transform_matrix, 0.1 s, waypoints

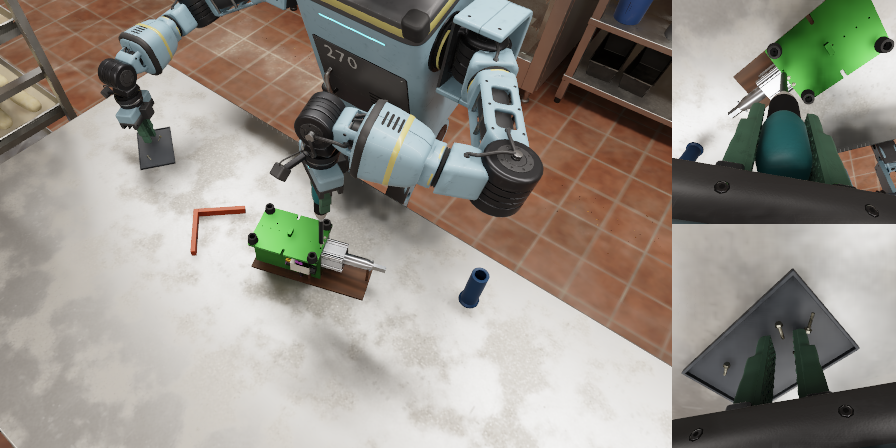R 399 -508 25, -5 11 -99, -90 -43 0, 18. L 430 152 286, 0 0 -100, -51 -86 0, 34. Base. Camera 914 551 1074, -47 -35 -81, -62 79 2
right matrix: 0.428 -0.902 -0.049 0.399 -0.895 -0.431 0.112 -0.508 -0.122 -0.005 -0.993 0.025; gripper: 0.018
left matrix: 0.862 -0.507 0.003 0.430 -0.507 -0.862 -0.003 0.152 0.004 0.001 -1.000 0.286; gripper: 0.034
base: 0.000 0.000 0.000

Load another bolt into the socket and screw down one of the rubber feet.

right matrix: 0.430 -0.902 -0.045 0.401 -0.895 -0.433 0.108 -0.508 -0.117 -0.006 -0.993 0.019; gripper: 0.010
left matrix: 0.860 -0.510 0.008 0.432 -0.510 -0.860 -0.005 0.152 0.010 0.000 -1.000 0.284; gripper: 0.001
